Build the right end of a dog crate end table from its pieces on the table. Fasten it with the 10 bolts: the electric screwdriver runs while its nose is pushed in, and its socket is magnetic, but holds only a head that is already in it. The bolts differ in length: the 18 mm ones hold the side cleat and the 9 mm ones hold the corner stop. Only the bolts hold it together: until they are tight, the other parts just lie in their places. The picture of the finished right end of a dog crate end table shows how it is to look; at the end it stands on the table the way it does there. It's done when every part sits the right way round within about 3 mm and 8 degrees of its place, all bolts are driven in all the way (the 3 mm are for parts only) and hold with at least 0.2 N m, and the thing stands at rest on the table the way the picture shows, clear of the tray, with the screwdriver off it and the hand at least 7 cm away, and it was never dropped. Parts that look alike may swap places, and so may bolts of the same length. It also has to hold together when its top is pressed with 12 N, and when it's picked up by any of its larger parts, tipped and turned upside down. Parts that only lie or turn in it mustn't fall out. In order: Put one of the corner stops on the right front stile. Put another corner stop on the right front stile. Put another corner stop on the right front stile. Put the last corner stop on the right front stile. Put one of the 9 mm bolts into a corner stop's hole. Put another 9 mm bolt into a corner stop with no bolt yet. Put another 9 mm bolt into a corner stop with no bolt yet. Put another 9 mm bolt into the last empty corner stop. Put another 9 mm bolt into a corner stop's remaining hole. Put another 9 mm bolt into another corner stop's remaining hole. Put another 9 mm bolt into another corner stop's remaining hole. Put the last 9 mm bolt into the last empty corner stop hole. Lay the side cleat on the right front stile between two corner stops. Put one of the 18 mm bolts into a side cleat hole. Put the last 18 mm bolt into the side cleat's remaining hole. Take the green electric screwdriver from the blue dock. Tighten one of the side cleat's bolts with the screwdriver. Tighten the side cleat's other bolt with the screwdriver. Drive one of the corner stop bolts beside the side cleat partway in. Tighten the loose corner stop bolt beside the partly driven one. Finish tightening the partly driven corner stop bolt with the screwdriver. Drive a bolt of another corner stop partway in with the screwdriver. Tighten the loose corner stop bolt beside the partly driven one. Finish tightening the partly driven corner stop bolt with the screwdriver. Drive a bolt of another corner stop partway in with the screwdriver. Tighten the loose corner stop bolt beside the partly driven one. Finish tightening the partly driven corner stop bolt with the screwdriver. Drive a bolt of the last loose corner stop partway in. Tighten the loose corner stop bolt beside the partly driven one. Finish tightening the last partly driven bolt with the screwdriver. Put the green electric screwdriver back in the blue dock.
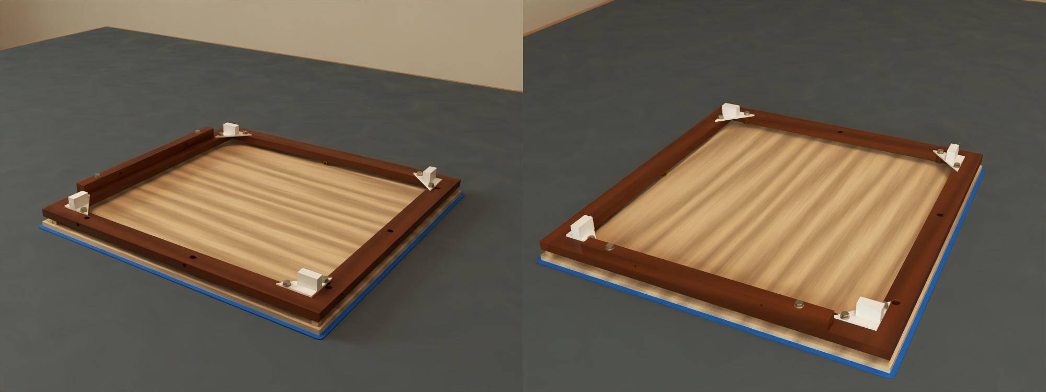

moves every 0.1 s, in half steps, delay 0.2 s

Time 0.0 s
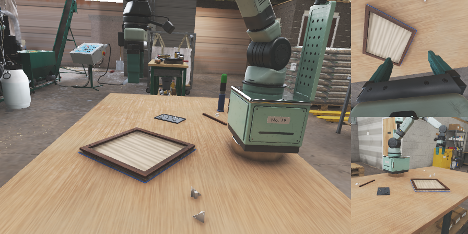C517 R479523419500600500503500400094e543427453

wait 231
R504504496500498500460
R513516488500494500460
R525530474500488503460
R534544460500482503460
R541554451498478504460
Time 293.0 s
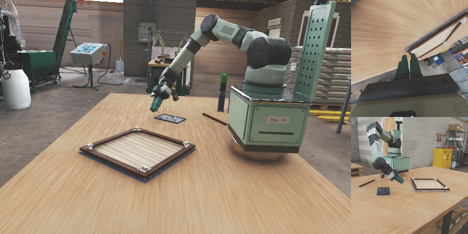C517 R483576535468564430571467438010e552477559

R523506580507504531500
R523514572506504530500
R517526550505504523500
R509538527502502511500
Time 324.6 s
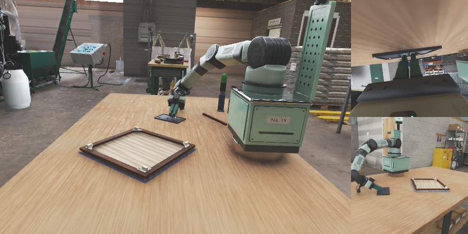C517 R505592567478554419597501474010e559510565

hold
R500502500500500500490
hold
hold
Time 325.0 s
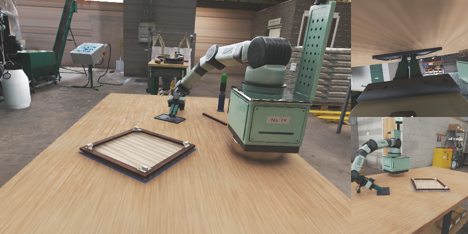C517 R505592567477554419597501474010e559511565

hold
hold
hold
hold
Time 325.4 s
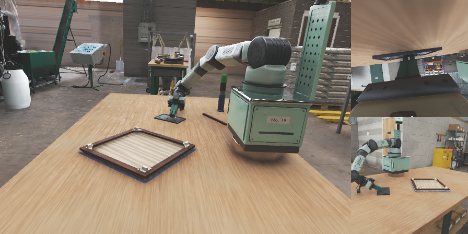C517 R505592567477553419597501474005e559511565

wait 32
R500490500
R500470500
R496458493503498500500
R489458480506494497500
R480470461510488496500
R472486441516482496500
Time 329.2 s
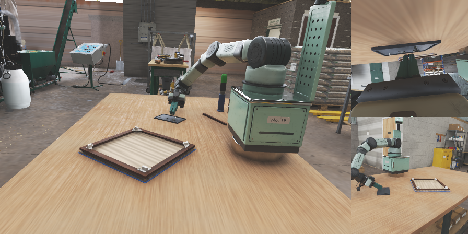C517 R505587567478554419597501474005e560505566

R463494422520478498500
R458496414523476498500
R456496412523476498500
R453494415524476499500
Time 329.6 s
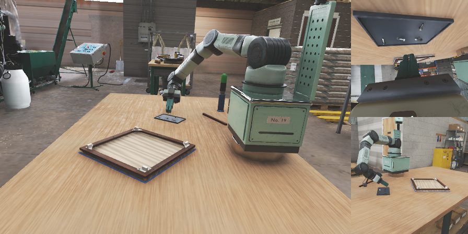C517 R499583555489563423599501486005e554491563

R452494413524476499500
R452496413525476501500
R452496413524476502500
R449494413523476504500
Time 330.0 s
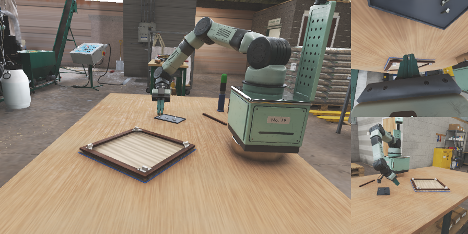C517 R489582536503576435600501505005e541479553

R448494409523476504500
R451494412524476505500e438466413
R452496416522476506500
R448496415522476509500
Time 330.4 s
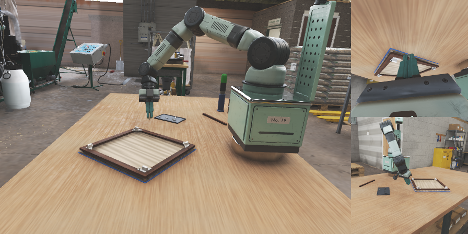C517 R478581516511586451597500523005e527471538

R448496418522476509500
R449494416522476509500
R451494415521476511500
R449494410519476512500
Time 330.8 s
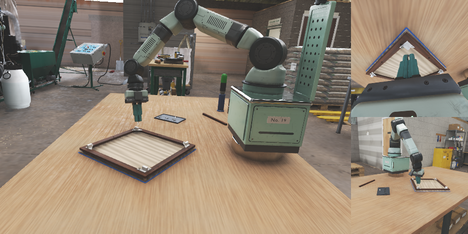C517 R467580498514594469591500541005e516466519

R449492410521476513500
R445490412519476515500
R445490412519476515500
R445490412519476515500
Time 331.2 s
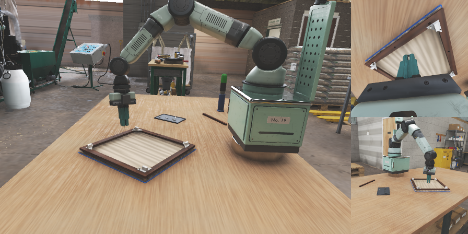C517 R456579479509599486583500556005e509465498

R448492412518476516500
R448492412516476518500
R454498428512480516500
R464512444509484513500
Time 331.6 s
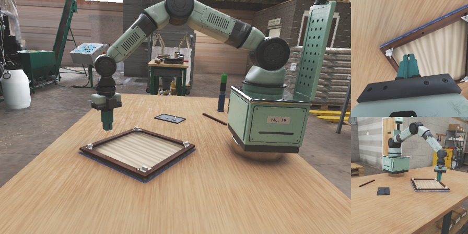C517 R445577459499600501571500571005e506467478

R476528465507490507500
R488538484503496503500
R496532496500498503500
hold
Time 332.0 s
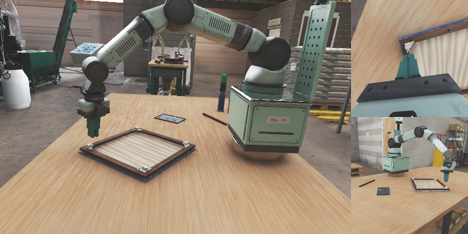C517 R437579446490599508561500579005e505474466

hold
hold
hold
hold
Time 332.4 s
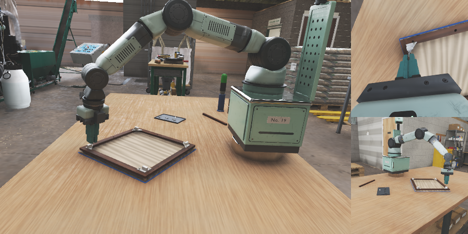C517 R436583446489599508561500580005e504476465

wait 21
R500504500
R500516497
R500526497
R500524497
R499514499
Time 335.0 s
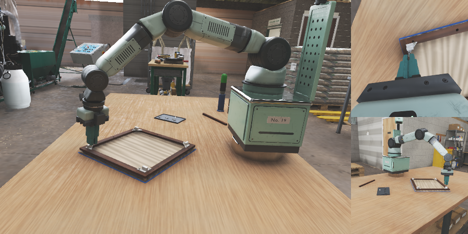C517 R436586446489599508561500580005e504478465

R500508500
R501506501
R500504500
hold
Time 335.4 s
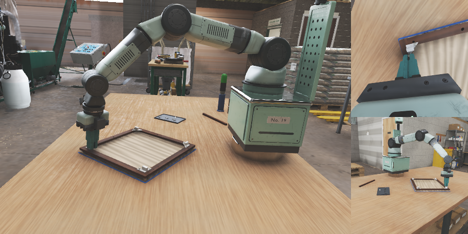C517 R436588445489599508561501580005e503480464

R499504501
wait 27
R499502501
R499500501
R500496500
R501492499
R503492497
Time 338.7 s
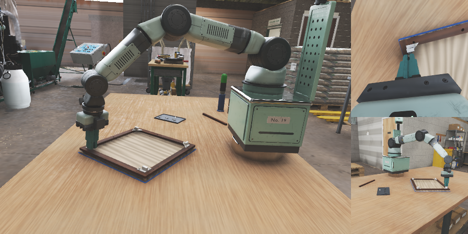C517 R436588446489599508561500580005e503481464

hold
hold
hold
hold
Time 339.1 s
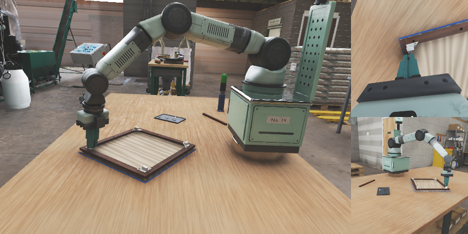C517 R436587445489599508561500580005e503480464

hold
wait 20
R500504500
R503508500
R503508500
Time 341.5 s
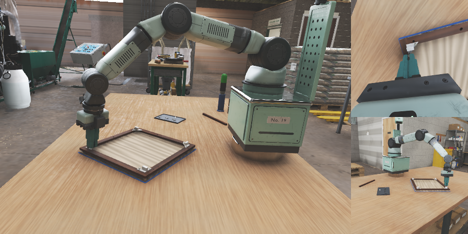C517 R436587445489599508561500580005e503480464

R500506500
hold
R497504503
hold
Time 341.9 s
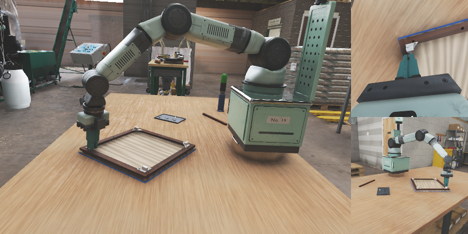C517 R436588445489599508561500579005e503480464

R499506501
hold
hold
hold
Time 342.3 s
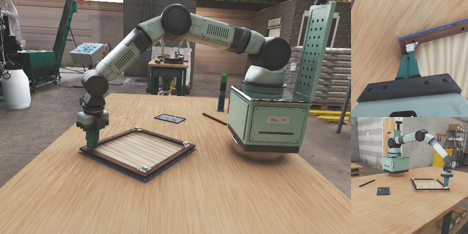C517 R436588445489599508561500579005e503481464

hold
hold
hold
hold
